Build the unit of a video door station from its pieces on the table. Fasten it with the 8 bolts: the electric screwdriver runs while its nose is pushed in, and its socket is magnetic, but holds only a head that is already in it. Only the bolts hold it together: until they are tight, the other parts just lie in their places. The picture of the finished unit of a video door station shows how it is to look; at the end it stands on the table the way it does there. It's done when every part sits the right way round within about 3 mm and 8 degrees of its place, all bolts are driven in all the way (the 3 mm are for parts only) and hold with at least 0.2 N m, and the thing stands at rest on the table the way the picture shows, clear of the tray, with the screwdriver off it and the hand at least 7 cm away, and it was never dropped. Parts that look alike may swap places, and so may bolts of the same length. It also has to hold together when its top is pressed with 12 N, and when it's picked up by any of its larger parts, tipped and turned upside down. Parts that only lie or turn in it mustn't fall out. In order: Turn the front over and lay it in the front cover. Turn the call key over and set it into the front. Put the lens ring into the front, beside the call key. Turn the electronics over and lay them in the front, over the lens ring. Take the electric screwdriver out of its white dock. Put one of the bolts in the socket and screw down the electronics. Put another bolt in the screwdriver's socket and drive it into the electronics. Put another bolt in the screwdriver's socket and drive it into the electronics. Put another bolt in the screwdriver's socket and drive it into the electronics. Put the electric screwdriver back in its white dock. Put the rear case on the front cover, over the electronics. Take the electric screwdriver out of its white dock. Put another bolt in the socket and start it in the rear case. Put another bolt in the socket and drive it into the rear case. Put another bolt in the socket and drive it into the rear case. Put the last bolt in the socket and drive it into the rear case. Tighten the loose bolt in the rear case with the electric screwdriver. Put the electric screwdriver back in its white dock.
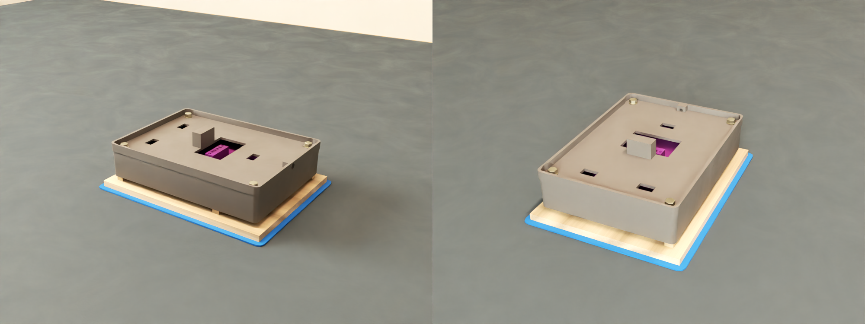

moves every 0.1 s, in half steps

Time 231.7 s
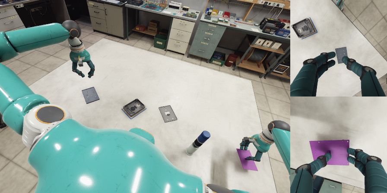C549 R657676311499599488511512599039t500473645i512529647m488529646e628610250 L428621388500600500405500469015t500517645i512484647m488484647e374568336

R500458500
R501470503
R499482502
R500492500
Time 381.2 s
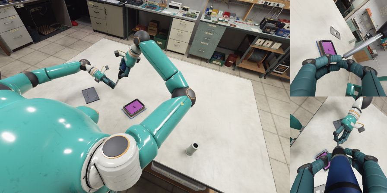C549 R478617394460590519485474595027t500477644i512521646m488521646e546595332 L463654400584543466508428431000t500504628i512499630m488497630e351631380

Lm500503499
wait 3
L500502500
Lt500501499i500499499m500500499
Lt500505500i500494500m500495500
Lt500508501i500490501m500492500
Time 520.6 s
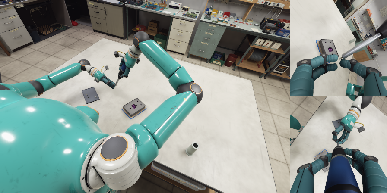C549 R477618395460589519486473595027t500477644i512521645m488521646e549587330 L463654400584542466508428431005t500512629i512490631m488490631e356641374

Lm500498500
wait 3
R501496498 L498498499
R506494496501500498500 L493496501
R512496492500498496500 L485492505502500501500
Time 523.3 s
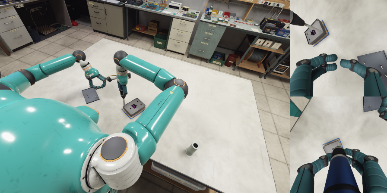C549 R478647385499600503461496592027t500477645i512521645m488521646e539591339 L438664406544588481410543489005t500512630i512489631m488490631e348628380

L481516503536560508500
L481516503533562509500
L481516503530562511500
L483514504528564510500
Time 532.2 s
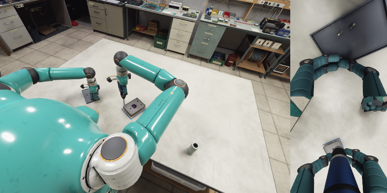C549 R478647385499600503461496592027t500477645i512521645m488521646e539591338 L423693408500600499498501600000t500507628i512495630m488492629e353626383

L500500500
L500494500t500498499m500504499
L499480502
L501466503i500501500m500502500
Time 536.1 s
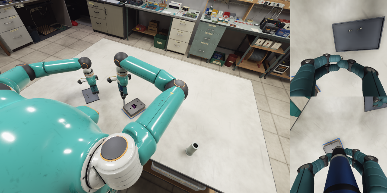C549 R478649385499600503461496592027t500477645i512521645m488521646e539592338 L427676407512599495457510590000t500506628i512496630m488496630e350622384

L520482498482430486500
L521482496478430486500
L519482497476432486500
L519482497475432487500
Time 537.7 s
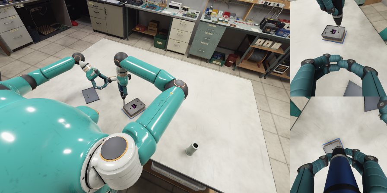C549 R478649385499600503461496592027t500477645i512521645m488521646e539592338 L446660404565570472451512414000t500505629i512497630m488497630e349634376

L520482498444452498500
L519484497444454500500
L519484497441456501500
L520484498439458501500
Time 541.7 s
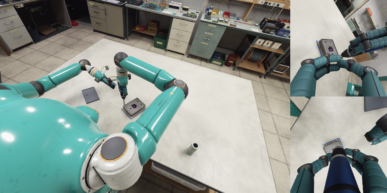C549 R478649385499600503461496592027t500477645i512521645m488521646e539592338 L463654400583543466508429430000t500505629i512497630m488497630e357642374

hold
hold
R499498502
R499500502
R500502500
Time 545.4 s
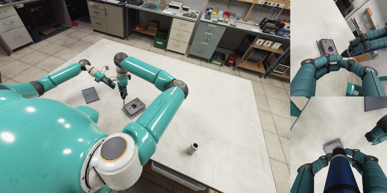C549 R478649385499600504461496592027t500477645i512521645m488521646e539592338 L463654400583543466508429430000t500505629i512497630m488497630e357642374

R500506500
R500508500i500477491
R500508500 L500500500
hold
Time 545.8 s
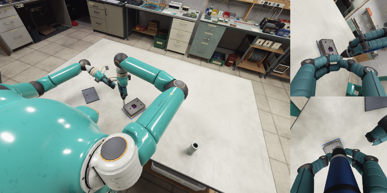C549 R478650385499600504461496592027t500477645i512521645m488521646e539593338 L463654400583543466508429430000t500505629i512497630m488497630e357642374

hold
Rm500476491
hold
hold
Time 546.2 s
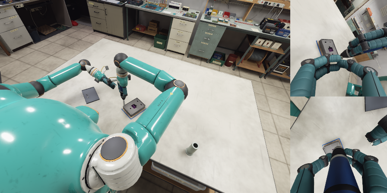C549 R478650385499600503461496592027t500477645i512521645m488521646e539593338 L463654400583543466508429430000t500505629i512497630m488497630e357642374

hold
hold
hold
hold
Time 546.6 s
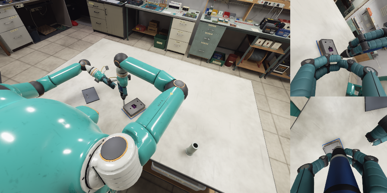C549 R478650385499600503461496592027t500477645i512521645m488521646e539593338 L463654400583543466508429430000t500505629i512497630m488497630e357642374

hold
R500502500
R500498500
R500496500
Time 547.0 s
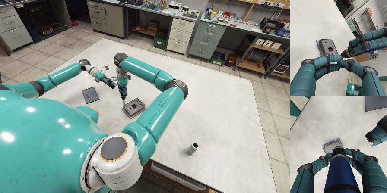C549 R478649385499600503461496592027t500477645i512521646m488521646e539593338 L463654400583543466508429430000t500505629i512497630m488497630e357642374

hold
R500498500
hold
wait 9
R500490500
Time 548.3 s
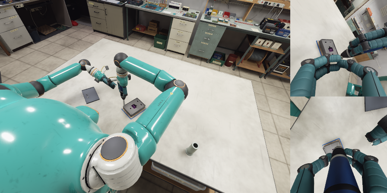C549 R478649385499600503461496592027t500477645i512521646m488522646e539592338 L463654400583543466508429430000t500505629i512497630m488497630e357642374

R500478500
R505458504502496505500
R510442506504490510500
R521428513508484516500
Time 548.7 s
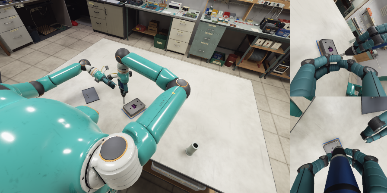C549 R479642386495600505458494590027t500477645i512521646m488522646e541589337 L463654400583543466508429430000t500505629i512497630m488497630e357642374

R526420520513478525500
R531420524517472531500
R533422525519470532500
R523434527519474527500
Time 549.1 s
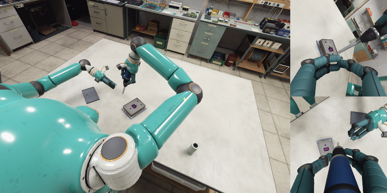C549 R485625391472595513445473579027t500477645i512521646m488521646e550587329 L463654400583543466508429430000t500505629i512497630m488497630e357642374

R507450525517480522500
R491466522509488515500
R480480516504494506500
R478490512
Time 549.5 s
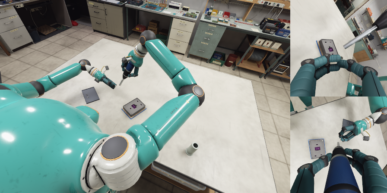C549 R484617395460590517440460570027t500477645i512521646m488521646e550588329 L463654400583543466508429430000t500505629i512497630m488497630e357642374

R484496508502500501500
R490498504e497494503
hold
hold
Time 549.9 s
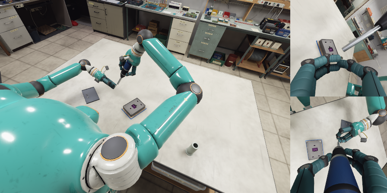C549 R481617397459590518441459569027t500477645i512521646m488521646e548587330 L463654400583543466508429430000t500505629i512497630m488497630e357642374

hold
hold
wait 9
R498498499 L500500500496500494500
R494498498 L500502500492500484500
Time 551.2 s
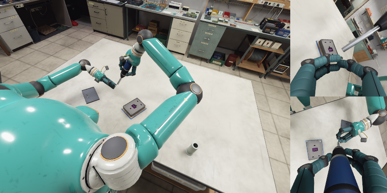C549 R481617397459590518441459570027t500477645i512521646m488521646e548587330 L463654400584541465507428431000t500505629i512497630m488497630e357643373

R489500495 L498504499489500474500
R486500492 L497504501489500469500
R484500491 L498504499487500469500
R488500493 L500502500488500471500
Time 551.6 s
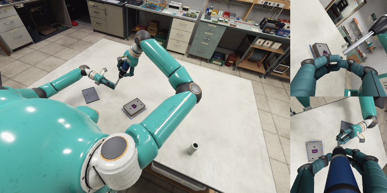C549 R478617395459590518441460569027t500477645i512521646m488521646e548587331 L463654400591519462491422438000t500505629i512497630m488497630e360651367

R493500497 L500502500491498479500
R498498499 L500500500496498490500
L500500500
hold
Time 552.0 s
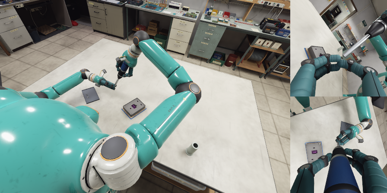C549 R477617395459590518441459569027t500477645i512521646m488521646e548588331 L463654400592509462483421441000t500505629i512497630m488497630e362654364

hold
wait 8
R500500500
hold
R500502500
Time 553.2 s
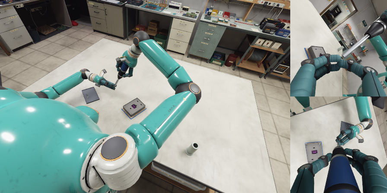C549 R477618395459590518441459569027t500477645i512521646m488521646e548588331 L463654400592509462484421441000t500505629i512497630m488497630e362654364

L500498500504500506500
R500500500m500475490 L500496500508500518500
L500496500511500526500
L500496500512500529500
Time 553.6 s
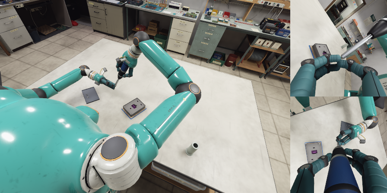C549 R477618395459590518441459569027t500477645i512521646m488521646e548588331 L463654400590524463495423436000t500505629i512497630m488497630e359650367

L501496498512500529500
L501496498512500529500
R500498500494516504500 L500496500509500521500i500503499
R501498498482542508500 Lt500498499m500501499
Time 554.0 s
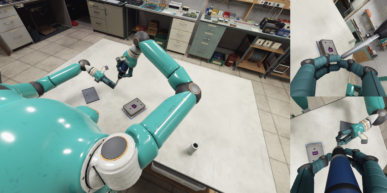C549 R477618395459590518448461576027t500477645i512521646m488521646e548588331 L463654400584542466508428431000t500505629i512496630m488497630e356643373

R499500497474560511500 Li500502499
R499500497471568512500
R501500498471568512500e503486499 Lt500497498i500503499m500502499
R500500500471568512500
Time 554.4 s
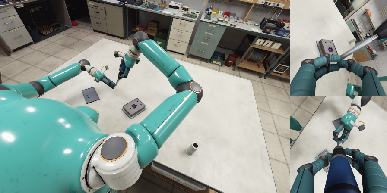C549 R477619395461590519495478597027t500477645i512521646m488521646e548586330 L463654400584542466508428431000t500505629i512496630m488496630e356643373

R498498499471568512500 Li500503498
R498496499471568512500 L502500501t500498499i500503499
R498498499476554510500
R500498500487526505500 Li500502499
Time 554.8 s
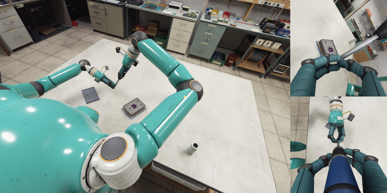C549 R477618395462591518538497592027t500477645i512521646m488521646e548584331 L463654400584542466508428431000t500505629i512497631m488496630e357643374

R500498500504490500500
R500498500520456493500
R501498498528436490500 Lt500497498i500503498
R500500500530428486500e500504500
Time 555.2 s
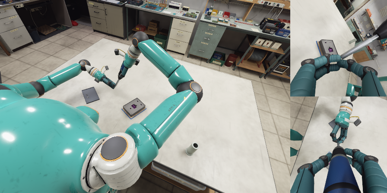C549 R477619395461590519504482598027t500477645i512521646m488521646e548586331 L463654400584542466508428431000t500505629i512496630m488496630e357643374

R500498500524444490500
R498498499512472496500
R501498498
R501496498500500500500 Lt500498499i500502499
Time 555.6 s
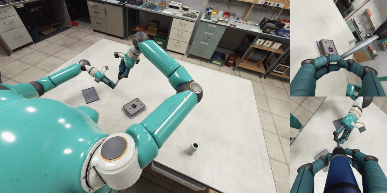C549 R477619395460590518485474595027t500477645i512521646m488521646e548586330 L463654400584542466508428431000t500505629i512497630m488496630e357643374

R501494498
Lt500497498
Li500503498
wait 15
Lt500499499i500501499m500500499
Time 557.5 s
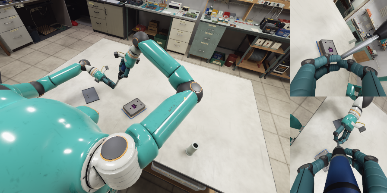C549 R477618395461590518485474595027t500477645i512521646m488521646e548586330 L463654400584542466508428431000t500505629i512497630m488496630e357643374

Lt500504500i500496500m500496501
Lt500507500i500492500m500492501
Lt500508501i500492501
R500496500 Lt500507500i500494500m500495500
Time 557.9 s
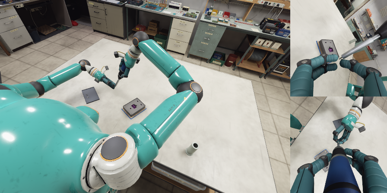C549 R477618395461590518485474595027t500477645i512521646m488521646e548586330 L463654400584542466508428431005t500512629i512490631m488489631e357643374

Lt500505501i500497500
Lt500502500
Lt500499500
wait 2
R505496498 L494496500
R508494497 L488492504501502503500
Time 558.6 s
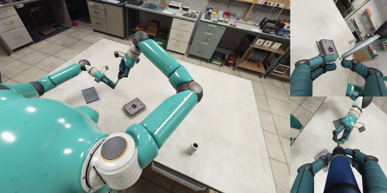C549 R478618395460590518485474595027t500477645i512521646m488521646e549586330 L463654400584542466508428431009t500514629i512488631m488488631e356643373

R517496496499498497500 L475490509503502503500
R528504501497496492500 L464488513506502502500t500499500i500501500m500501500
R537518509496494483500 L451494514517508505500
R541532517495490476500 L442502515530514511500t500499500
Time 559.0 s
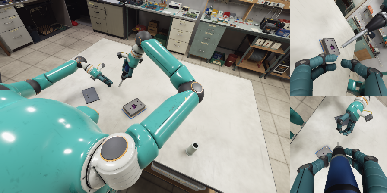C549 R483620395466593516481477595027t500477645i512521646m488521646e549585330 L455652402582547466508433426008t500513629i512488631m488488630e352639374

R546550526493488471500 L437514515541522517500t500498499i500501499m500501499
R547564533492486468500 L434524512552530522500t500496498i500503498m500503498
R545566532490486468500 L435528510555536525500t500500501i500501500m500501500
R538560529491486470500 L434532507554540527500t500501501i500500501m500500501
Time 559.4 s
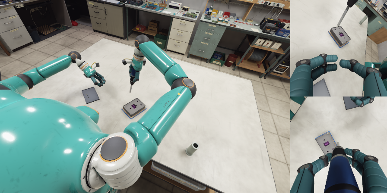C549 R494633401486599507468489594027t500477645i512521646m488521646e543586336 L440657405566569472497464407003t500510628i512490629m488490629e345632376

R528552521495488476500 L434532507551544528500
R521546513496492483500 L437532506548548531500
R512538507 L437532506543550533500
R506528502499500497500e497506501 L437534506538550533500
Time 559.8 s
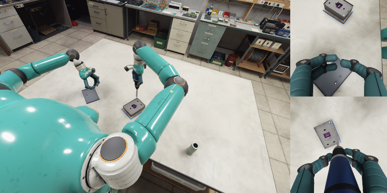C549 R499644405498600502461497592027t500477645i512521646m488521646e538590339 L425665407540590482467496406005t500512629i512489631m488490631e340624377

R500516500 L439534507535552534500
R498508499 L439534507531554535500
L444536505525550534500
R500500500 L455538505518540529500
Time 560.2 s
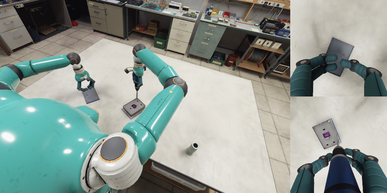C549 R499647405499600502461498592027t500477645i512521646m488521646e538590339 L411673409511599495433503425005t500512629i512489631m488490631e339619378

L471538503511528520500
L482536501506516511500
L492530499504508506500
L496522498
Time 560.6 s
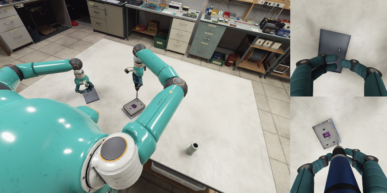C549 R499647405499600502461498592027t500477645i512521646m488521646e538590339 L407681410500600500423500436005t500512629i512489631m488490631e339620378

hold
hold
L502500501
hold
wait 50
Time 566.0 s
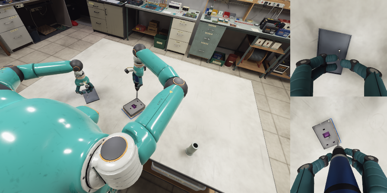C549 R499647405499600502461498592027t500477645i512521646m488521646e538590339 L407682410499600500423500436005t500512629i512489631m488490631e339621378

L501506498
R500498500 L501514498500502500500
L501528498500504500500
L503540497500504500500
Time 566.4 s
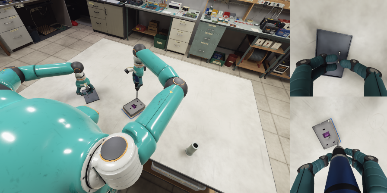C549 R499647405499600502461498592027t500477645i512521646m488521646e538590339 L407686409500600500422500438005t500512629i512489631m488490631e340623378

R500498500 L503542497500504500500
L503536497
L500526500
L500514500
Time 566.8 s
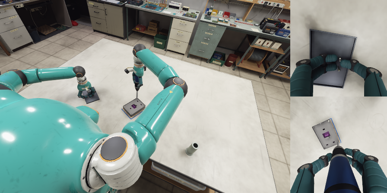C549 R499647405499600502461498592027t500477645i512521646m488521646e538590339 L407693409500600500421500439005t500512629i512489631m488490631e341626377

L500506500
hold
Lt500495500i500505500m500505500
hold
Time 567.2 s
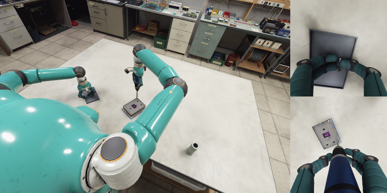C549 R499647405499600502461498592027t500477645i512521646m488521646e538590339 L408694409500600500421500439001t500510629i512491630m488492631e341627376

Li500505500m500505500
Lt500501500i500501500m500500499
Lt500500499i500501499m500500499
Lt500497498i500502499m500502499
